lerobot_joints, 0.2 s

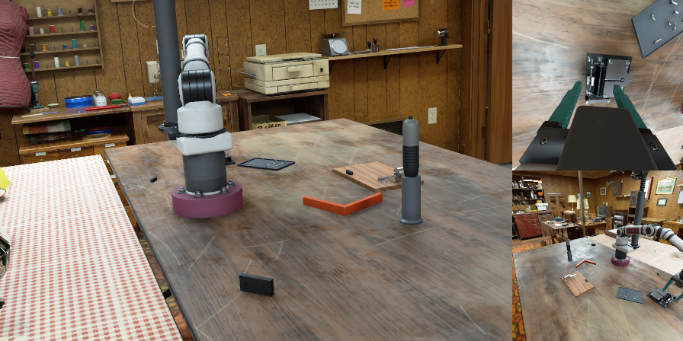R joints -76 70 41 -34 101 48, 132 486 61, -1 -25 -97, -4 -97 25, 61. Camera -315 -1402 450, 29 92 -25, 95 -32 -7
{"j1.pos": -76.2, "j2.pos": 69.6, "j3.pos": 41.1, "j4.pos": -34.2, "j5.pos": 101.0, "j6.pos": 48.3, "grip.pos": 77}

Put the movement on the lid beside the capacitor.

{"j1.pos": -76.2, "j2.pos": 70.3, "j3.pos": 41.7, "j4.pos": -33.4, "j5.pos": 99.3, "j6.pos": 49.1, "grip.pos": 65}
